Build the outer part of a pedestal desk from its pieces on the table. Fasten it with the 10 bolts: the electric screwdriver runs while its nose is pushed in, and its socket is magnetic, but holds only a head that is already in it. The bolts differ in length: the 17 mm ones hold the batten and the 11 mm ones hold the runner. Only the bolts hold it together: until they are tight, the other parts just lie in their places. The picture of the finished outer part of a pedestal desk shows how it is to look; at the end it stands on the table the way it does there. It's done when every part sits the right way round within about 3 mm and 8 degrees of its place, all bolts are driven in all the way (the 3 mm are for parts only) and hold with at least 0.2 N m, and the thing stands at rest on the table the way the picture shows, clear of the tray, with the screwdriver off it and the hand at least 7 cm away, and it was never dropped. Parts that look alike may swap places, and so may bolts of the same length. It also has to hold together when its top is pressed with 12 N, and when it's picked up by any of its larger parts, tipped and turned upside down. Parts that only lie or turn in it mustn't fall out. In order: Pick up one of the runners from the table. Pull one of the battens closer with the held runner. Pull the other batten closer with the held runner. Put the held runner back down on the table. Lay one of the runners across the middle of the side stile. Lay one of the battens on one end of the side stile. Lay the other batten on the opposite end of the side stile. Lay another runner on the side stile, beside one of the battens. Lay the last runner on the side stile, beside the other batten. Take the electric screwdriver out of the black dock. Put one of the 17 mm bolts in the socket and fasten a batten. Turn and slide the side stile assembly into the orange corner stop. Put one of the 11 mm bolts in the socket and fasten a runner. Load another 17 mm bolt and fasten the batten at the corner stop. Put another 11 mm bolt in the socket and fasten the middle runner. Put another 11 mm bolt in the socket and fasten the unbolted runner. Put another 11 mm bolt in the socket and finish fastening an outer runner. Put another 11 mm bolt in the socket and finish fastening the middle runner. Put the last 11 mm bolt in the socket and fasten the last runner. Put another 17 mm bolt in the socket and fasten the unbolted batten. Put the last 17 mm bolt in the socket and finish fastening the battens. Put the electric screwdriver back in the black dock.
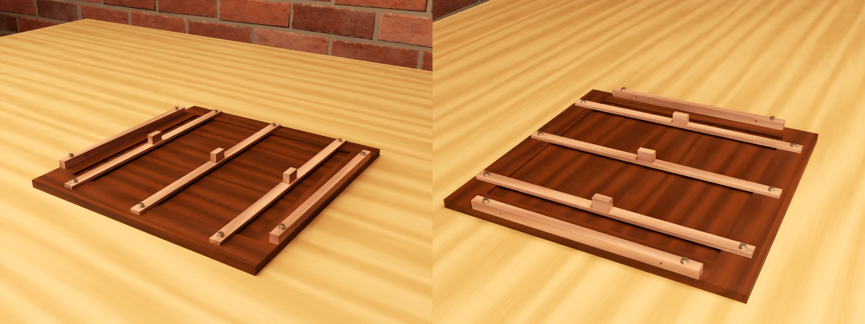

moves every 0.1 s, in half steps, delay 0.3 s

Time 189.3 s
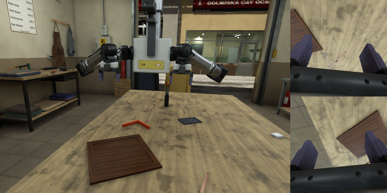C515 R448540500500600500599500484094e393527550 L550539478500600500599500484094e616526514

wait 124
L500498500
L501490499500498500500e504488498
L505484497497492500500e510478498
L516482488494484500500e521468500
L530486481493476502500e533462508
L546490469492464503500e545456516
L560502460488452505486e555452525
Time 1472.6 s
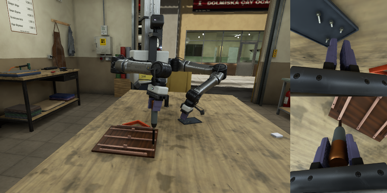C515 R511561431485599492452500588030e463516495 L570609526476595519438500422010e640528561

R496506496
R497506497
R499506499
R500506500
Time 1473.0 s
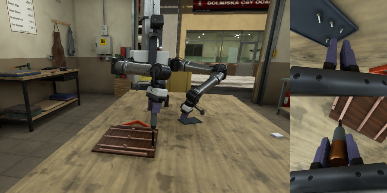C515 R510563431485599492452500588030e463517495 L571609526476595519438500422010e640528561

R500506500
R500508500
R500510500
R500508500
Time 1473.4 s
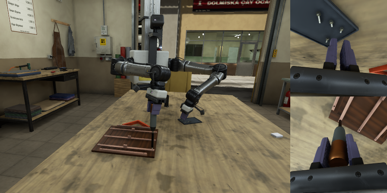C515 R510565431485599492452500588030e463518495 L571609526476595519438500422010e640528561

R500506500
R500506500
R500498500
hold
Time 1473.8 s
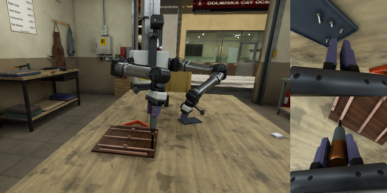C515 R510567431485599492452500588030e463519495 L571609526476595519438500422010e640528561

hold
hold
hold
hold
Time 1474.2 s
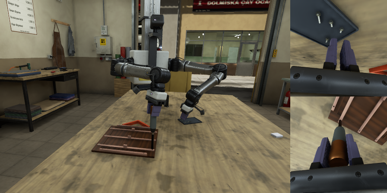C515 R510567431485599492452500588030e462519495 L571609526476595519438500422010e640528561

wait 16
R500502500
R503504500
R507504501
R504504501
R496500502
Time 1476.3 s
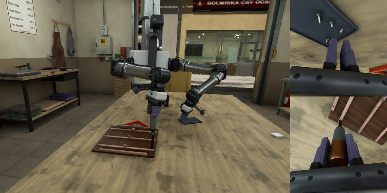C515 R510567431485599492452500588030e463519495 L570609526476595519438500422010e640528561

R493502499
R501500499500500500500
hold
R499500501
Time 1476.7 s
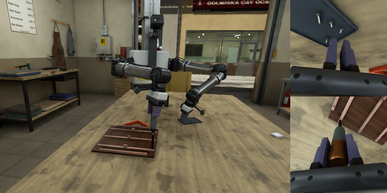C515 R510567431485599492452500588030e462519495 L571609526476595519438500422010e640528561

hold
R500500497
R504500496
R504500498
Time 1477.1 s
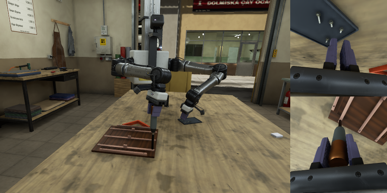C515 R510567431485599492452500588030e462519495 L571609526476595519438500422010e640528561

R499500501
hold
hold
hold
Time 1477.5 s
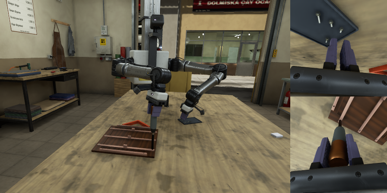C515 R510567430484598492452499588030e463519495 L571609526476595519438500422010e640528561

hold
hold
hold
hold
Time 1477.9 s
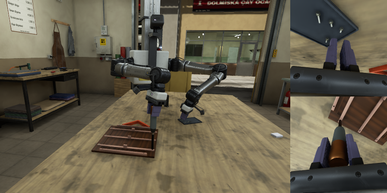C515 R510567431485599492452500588030e463519495 L571609526476595519438500422010e640528561

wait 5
R500504500
R501508501
R501510501
R501510501
R500510500
hold
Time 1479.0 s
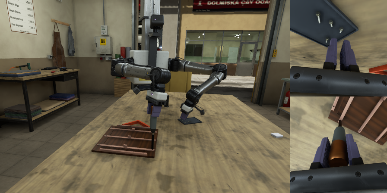C515 R510567431485598492452499588030e463520495 L570609526476595519438500422010e640528561

hold
R500508503
hold
hold
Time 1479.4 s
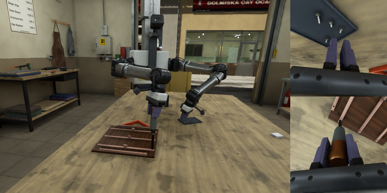C515 R510568431485599492452499588030e463520495 L571609526476595519438500422010e640528561

R500510500
hold
hold
hold
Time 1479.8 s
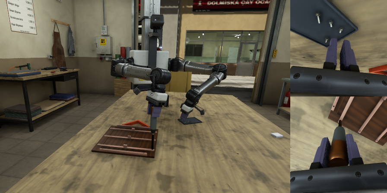C515 R510568431484598492452499588030e463520495 L570609526476595519438500422010e640528561

hold
hold
hold
hold
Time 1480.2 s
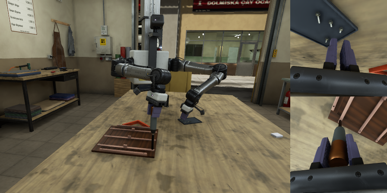C515 R510568431484598492452499588030e463520495 L570609526476595519438500422010e640528561

hold
hold
hold
hold
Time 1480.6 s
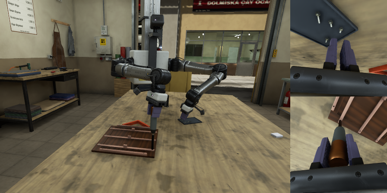C515 R510568431484598492452499588030e463520495 L570609526476595519438500422010e640528561

hold
R499510501
hold
hold
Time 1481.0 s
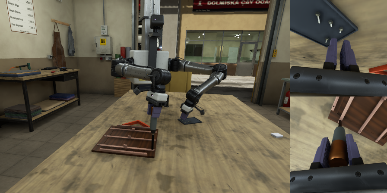C515 R510568431484598492452499588030e463520495 L570609526476595519438500422010e640528561

hold
hold
hold
R501510501
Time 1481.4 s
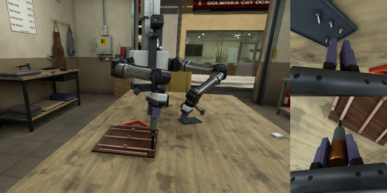C515 R510568431485599492452499588030e463520495 L570609526476595519438500422010e640528561

hold
hold
hold
hold
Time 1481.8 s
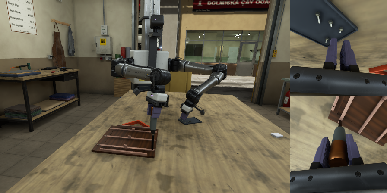C515 R510569431484598492452499588030e463520495 L570609526476595519438500422010e640528561

hold
R499510501
hold
hold
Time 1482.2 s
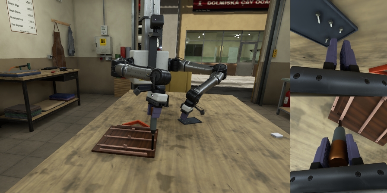C515 R510569431484598492452499588030e463520495 L570609526476595519438500422010e640528561

L499504501
L499508501
L499510501500498500500
L499510501
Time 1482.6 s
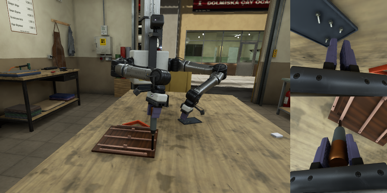C515 R510569431485598492452499588030e463520495 L570609526476595519438500422010e640529561

R500510500 L499510501500498500500
L499510501500498500503
L500512503500498500500
L500512503500498500500
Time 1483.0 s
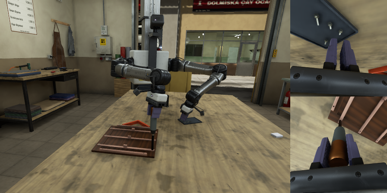C515 R510569431485598492451499587030e463520495 L570611526475595519439500421010e640530560

L501510501
L501506501500500500503
L500506503500500500496
L499506501
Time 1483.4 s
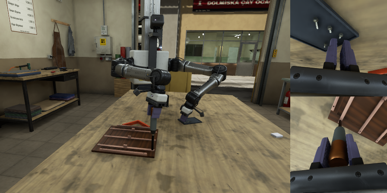C515 R510569431484598492452499588030e463520495 L570613526475595518440500420013e640531560

L500506500
L500506500
L501500501
hold
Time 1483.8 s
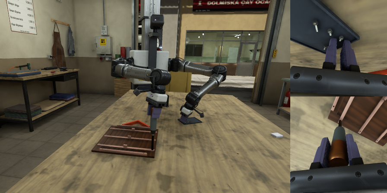C515 R510569431484598492452499588030e463520495 L570614526475595518440500420009e640532560

hold
hold
hold
hold
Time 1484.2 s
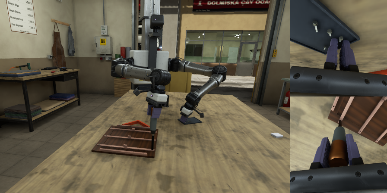C515 R510569431485598492452499588030e463520495 L570614526475595518440500420009e640532560

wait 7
L500500500
L500502500
L500502500500500500491
hold
hold
hold
hold
hold
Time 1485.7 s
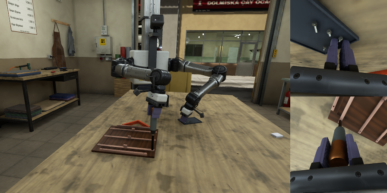C515 R510569431485598492452499588030e463520495 L570614526475595518440500420002e640532560

hold
hold
hold
hold
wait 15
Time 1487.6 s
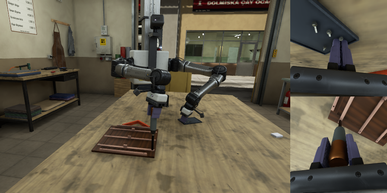C515 R510569431484598492452499588030e463520495 L570614526475595518440500420001e640532560

hold
hold
hold
hold
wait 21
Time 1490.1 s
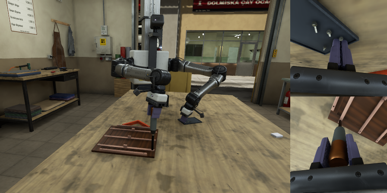C515 R510569431484598492452499588030e463520495 L570614526475595518440500420001e640532560

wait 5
R499506504499500499500
R498502506496500499500
R491500516488500495500
R481502531478500489500
R472506544471500482500
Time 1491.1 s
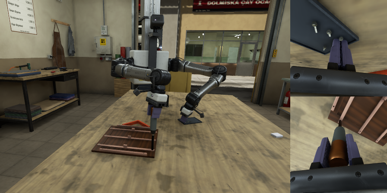C515 R510569431485598492452500588030e462520495 L570614526475595518440500420001e640532560

R469508547469500481500
R470514546469500483500
R470518546469500483500
R472522547469502483500
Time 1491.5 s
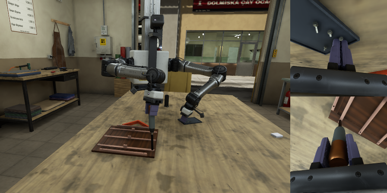C515 R506569438493597476452518586030e440520496 L570614526475595518440500420001e640532560

R473526546469502483500
R481516537479500487500
R491498519491500495500e476496509
R499486504
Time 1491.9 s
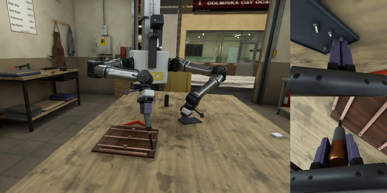C515 R501572448505588453456544578029e421524501 L570614526475595518440500420001e640532560

R503486497
hold
hold
hold
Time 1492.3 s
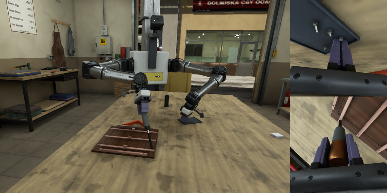C515 R499573451509585448458551575030e418523502 L570614526475595518440500420001e640532560

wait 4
R500492500 L499496499
R501484501500498500500 L497488497497502500500
R510474509503494503500 L494482492490506499500
R519468517506492508500 L492478488482510500500
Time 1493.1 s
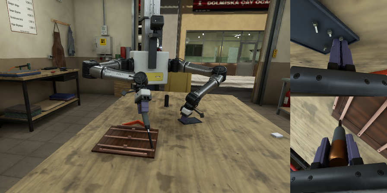C515 R499572451509585447458551575030e419523502 L570614526475595518440500420001e640532560

R534460530508488512500 L486478477473514497500
R546454541511484515500 L480480469463518497500
R560452550514480518500 L471486461457522494500
R567454554517478520500 L465490455451524492500
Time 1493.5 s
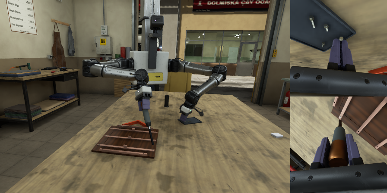C515 R502567454507587450453547575030e422519501 L569611524476596511436493424001e640530560

R574458558518476519500 L463494451450526490500
R576458559518476519500e582462489 L465494453450526487500
R575458561518476516500 L463494454451526483500
R572460561518476516500 L463494454449526479500
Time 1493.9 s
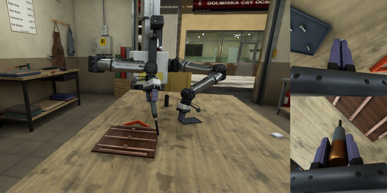C515 R514558464502592461437531571030e435512497 L563608516481597484424475440001e637529557

R567462557519476514500 L463494451450524478500
R563466553518476513500 L465494453450522475500
R554474545515480510500 L465494453453520472500e454518465
R542484537512484508500 L465494455453518469500
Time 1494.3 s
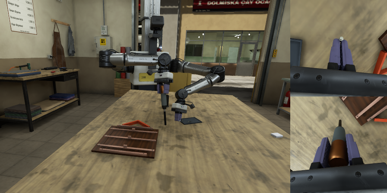C515 R529550477496597474423514562030e452506496 L555607506486588454411469467001e631533551

R527494524509490505500 L465492455456516469500
R513504512504494504500 L466492460458514469500
R506502505501496501500 L473488468464512471500
L479488476472508478500
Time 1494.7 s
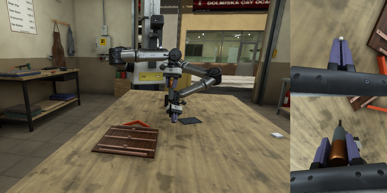C515 R540545485492598484414502552030e462504497 L548605497494570429403480489001e621537544

L488488484481506486500
L494488489488504489500
hold
L501498499499500499500
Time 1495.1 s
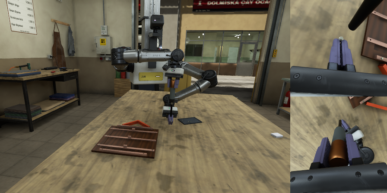C515 R541546486491598485413500550030e463504497 L542603490499552414400497499001e613539539

L500500500
hold
R500498500501500501500
hold
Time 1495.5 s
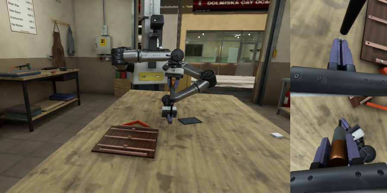C515 R541546486492598485413500550030e463504497 L542601489500548413400500500001e612539539

hold
hold
hold
hold
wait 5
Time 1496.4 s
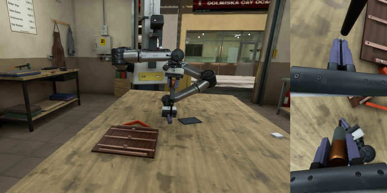C515 R541546486491599485413499550030e464504497 L542601489500549413400500500001e612539539

R500502500
R500506500
R501510501
R500512503
R500512503
R500510500
R499508499
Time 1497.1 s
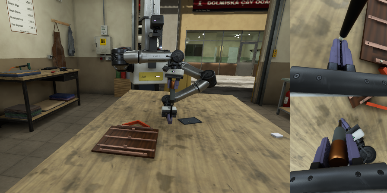C515 R541548487491599485413500550030e464505497 L542601489500549413400500500001e612539539

R500506500
R500502500
hold
hold
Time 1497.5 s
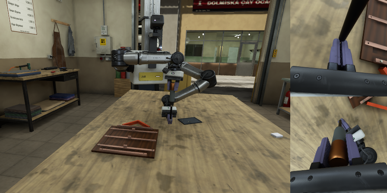C515 R541550487491599485413499550030e463507496 L542601489500549413400500500001e612539539

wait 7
R501500499
R501500496
R501502496
hold
R501500501500506500500
R501500501499522499500
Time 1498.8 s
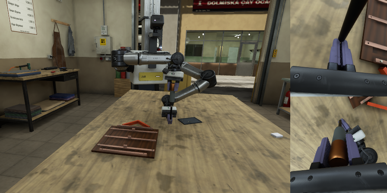C515 R541550486491599485413499550030e464507496 L542601489500549413400500500001e612539539

R500500503500534500500
R497500500500540500500 L500498500
R497500500501540499500
R499500499500540500500
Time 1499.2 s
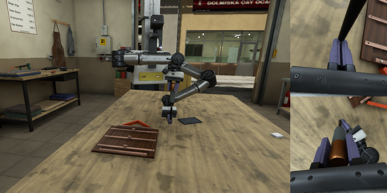C515 R541551487489598486419499558030e465507496 L542601489500549413400500500001e612539539

R501500501500540500500
R500500503500540500500
R499500501500540500500
R499500501500540500500
